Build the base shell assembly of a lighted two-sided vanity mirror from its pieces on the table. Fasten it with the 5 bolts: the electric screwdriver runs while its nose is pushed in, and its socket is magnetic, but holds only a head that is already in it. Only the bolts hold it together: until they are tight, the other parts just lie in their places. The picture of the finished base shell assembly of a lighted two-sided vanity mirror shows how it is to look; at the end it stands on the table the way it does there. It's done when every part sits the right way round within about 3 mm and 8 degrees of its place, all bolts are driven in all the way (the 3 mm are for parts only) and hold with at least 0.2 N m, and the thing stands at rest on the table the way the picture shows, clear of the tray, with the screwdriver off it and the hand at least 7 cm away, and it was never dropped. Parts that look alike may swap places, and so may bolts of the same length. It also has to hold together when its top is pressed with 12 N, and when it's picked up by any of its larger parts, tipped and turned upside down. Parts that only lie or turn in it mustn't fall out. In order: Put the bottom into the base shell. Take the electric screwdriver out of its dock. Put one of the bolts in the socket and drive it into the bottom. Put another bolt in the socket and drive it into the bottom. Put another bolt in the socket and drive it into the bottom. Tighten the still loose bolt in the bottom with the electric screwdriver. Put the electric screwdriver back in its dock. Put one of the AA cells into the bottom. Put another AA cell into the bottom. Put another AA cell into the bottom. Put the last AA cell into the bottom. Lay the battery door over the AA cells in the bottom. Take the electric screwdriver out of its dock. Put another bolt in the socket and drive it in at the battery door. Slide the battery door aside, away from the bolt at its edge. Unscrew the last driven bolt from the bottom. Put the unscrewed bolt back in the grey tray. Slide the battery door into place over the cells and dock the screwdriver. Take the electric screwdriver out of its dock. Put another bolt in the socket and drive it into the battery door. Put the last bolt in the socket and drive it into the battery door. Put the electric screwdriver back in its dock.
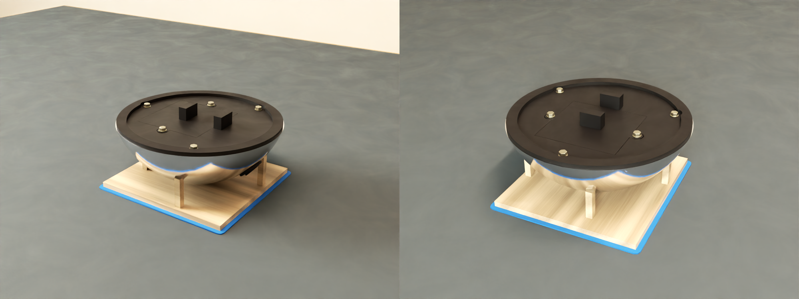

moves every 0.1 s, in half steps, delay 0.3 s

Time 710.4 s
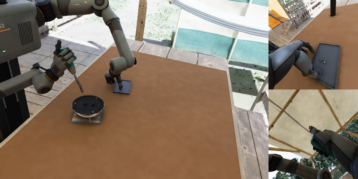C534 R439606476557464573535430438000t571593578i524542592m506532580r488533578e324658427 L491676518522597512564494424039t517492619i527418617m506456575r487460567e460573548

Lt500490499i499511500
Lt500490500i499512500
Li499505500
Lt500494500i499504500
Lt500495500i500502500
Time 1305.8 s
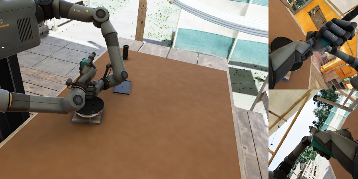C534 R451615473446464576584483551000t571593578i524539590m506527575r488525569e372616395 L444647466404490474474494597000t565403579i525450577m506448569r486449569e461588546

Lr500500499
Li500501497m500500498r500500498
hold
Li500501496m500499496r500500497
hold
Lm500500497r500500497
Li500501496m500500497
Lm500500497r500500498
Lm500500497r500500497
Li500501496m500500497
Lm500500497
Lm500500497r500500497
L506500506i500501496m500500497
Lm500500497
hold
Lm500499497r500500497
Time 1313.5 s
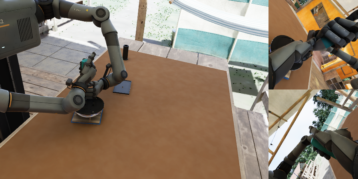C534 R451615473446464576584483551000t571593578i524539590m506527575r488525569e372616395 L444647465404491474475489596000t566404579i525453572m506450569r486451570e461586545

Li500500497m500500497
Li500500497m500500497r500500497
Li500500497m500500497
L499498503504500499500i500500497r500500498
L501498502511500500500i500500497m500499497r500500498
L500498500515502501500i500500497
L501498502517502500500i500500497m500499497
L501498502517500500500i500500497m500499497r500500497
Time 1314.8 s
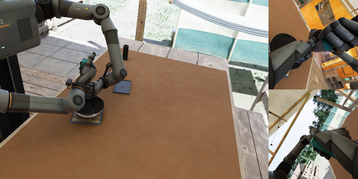C534 R451615473447463576584483551000t572593578i524539590m506527576r488525569e372616395 L444647464404491474477478595000t565404579i525455566m506452562r486450564e461583544

Li500500497m500499497
Li500500497m500499497
Li500500497m500499497
Li500500497m500499497
Lm500499497
Li500500497m500499497
Lm500499497
Li500499497m500499497
Lm500499497r500500497
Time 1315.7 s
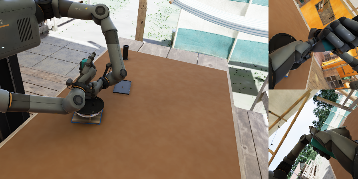C534 R451615473446464576584483551000t572593578i524539590m506527576r488525569e372616395 L443646463404491475478478595000t564403579i525456562m506454559r486450564e461583543

Li500499497
Lm500499497
Li500499497
Lm500499497
Li500499497
Lm500499497
Li500499497
Lm500499497
hold
Lr500500497
Lm500499497
hold
hold
Lm500499497
L508500512504496499500
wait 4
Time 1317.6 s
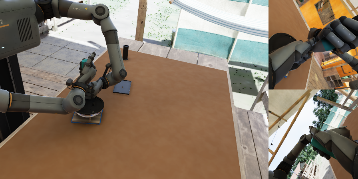C534 R451615473446464576584483552000t572593578i524539590m506527576r488525569e372616395 L443646463403491476479478595000t563403579i525456559m506455556r486452562e461583543

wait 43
R501500502500498500500 L508500512504492499500
R497500499500488500500 L507500508504484499500
R494500496500472500500 L508500504504468499500
R490500491499446498500 L509500497504440499500m500499497
R489500487499430498500 L510500492502422499500r500500497
R492500488497436499500 L509500497504432499500e487508583
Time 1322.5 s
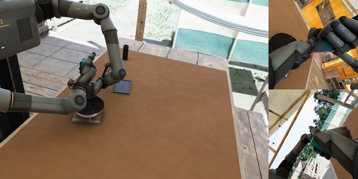C534 R450615473441463572580483557000t572593578i524539590m506527576r488525569e373615395 L443646462405491470473478594000t563403579i525456558m506455556r486452562e461583544

R495500491499456498500e551494560 L508502506506454498500i500498499
R498500494502478499500 L505502509506474500500
R499500498 L503502514
hold
R499500503499500498500
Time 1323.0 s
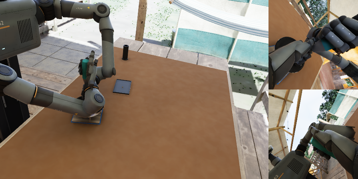C534 R446615469415463537545483588000t571593578i524539590m506527576r488525569e390612409 L444646456429490430433478571000t563402579i525456557m506455556r486452562e459585560

hold
R501500502
hold
hold
hold
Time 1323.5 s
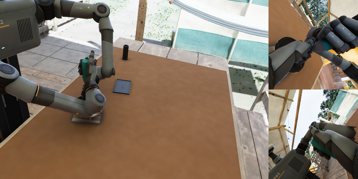C534 R446615469414464536544483588000t571593578i524539590m506527576r488525569e391611411 L444646456430490429432478570000t562402579i525455557m506455556r486452562e459585560

Lt503502500i500499497m500499497
L502502516502492495500i500499500m500499500r500500499
L502502518497492491500t504502500i500499504m500499507r500501502
L503500520492492490500t505503501i500492522m500492526r500497517
L504500518492492488500t505503501i500493519m500491526r500499514
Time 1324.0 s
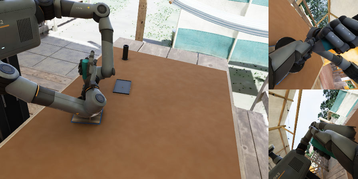C534 R446615469414463536544483588000t571593578i524539590m506527576r488525569e391611411 L444646456430490429432479570000t562402579i525455557m506455556r486452561e459585560

L505500513493494487500t506504501i501489518m500490520r500493517
L504498505496496489500t506504501i501487515m500492512r500495511
L504498501500498489500t507504501i501487513m500494510r500493510
R499500498 L506496500500500489500t507504501i502475518m500486518r499488515
R500500500 L504496501499500492500t508504501i503462515m500474521r498477520
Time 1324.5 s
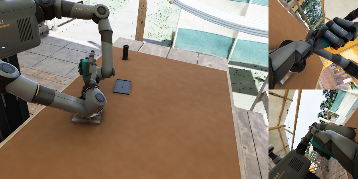C534 R446615470414464536544484588000t571593578i524539590m506527575r488525569e391611411 L444647460431492428428491569000t562402578i525448581m506446584r486449580e458588563

Lt507504501i502471510
L498500501i501492503m500484507r499486507
L498500501501500497500i499508500r499494502
Li499510500
R503500501 L499498503
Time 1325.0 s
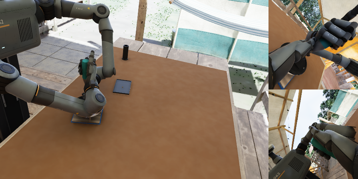C534 R446615469414464536544483588000t571593578i524539590m506527575r488525569e391611411 L445647460431495428428494569000t567405579i528408605m506418610r484424605e458587564

Lt504503501i500503500
hold
R500500500
hold
hold
hold
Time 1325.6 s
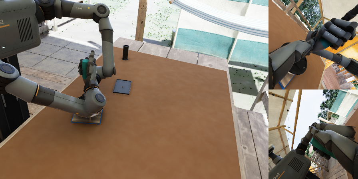C534 R446615469414464536544483588000t571593578i524539590m506527575r488525569e391611411 L445647460431496428428494569000t567405579i527419605m506416610r484421606e458587564

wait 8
Lt504502500
hold
hold
L497500499499498498500
Lt504503500
L500498500
hold
hold
hold
hold
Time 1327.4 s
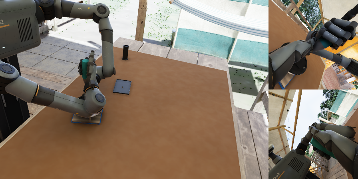C534 R446615469414464536544483588000t571593578i524539590m506527575r488525569e391611411 L446647460432496427427494569000t567405579i527419605m506416610r484421606e458587564

Lt503503501
hold
Lt503502501
Lt505503501
hold
Lt503502501
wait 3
Lt503502500
hold
L500500500t503501500
L504502501500500494500
L510504503501500491500
L514504503501500491500
L517504507
